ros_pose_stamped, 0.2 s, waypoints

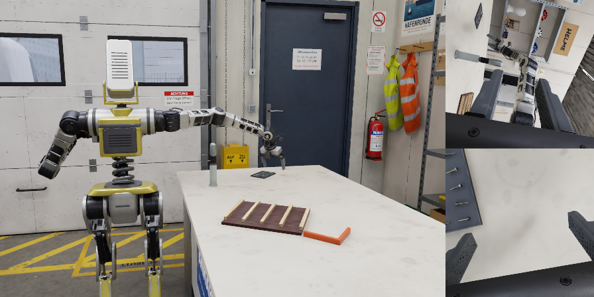R 217 -801 851, 25 -28 -93, -74 -67 0, 110. L 400 73 1044, 0 -100 0, 0 0 100, 40. Base. Camera -1660 -139 1301, 97 -19 -17, -19 -98 0
right_pose: {position: {x: 0.2170, y: -0.8011, z: 0.8506}, orientation: {x: 0.897, y: -0.397, z: 0.175, w: 0.079}}
right_gripper: {position: 0.1095}
left_pose: {position: {x: 0.4000, y: 0.0727, z: 1.0441}, orientation: {x: 0.707, y: -0.001, z: -0.002, w: 0.707}}
left_gripper: {position: 0.0400}
base: {forward: 0.0000, left: 0.0000, turn_left: 0.000}

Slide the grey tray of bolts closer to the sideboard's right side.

right_pose: {position: {x: 0.2162, y: -0.8014, z: 0.8508}, orientation: {x: 0.897, y: -0.397, z: 0.175, w: 0.079}}
left_pose: {position: {x: 0.3990, y: 0.0733, z: 1.0445}, orientation: {x: 0.707, y: -0.001, z: 0.000, w: 0.707}}
base: {forward: 0.0804, left: 0.0000, turn_left: -0.002}
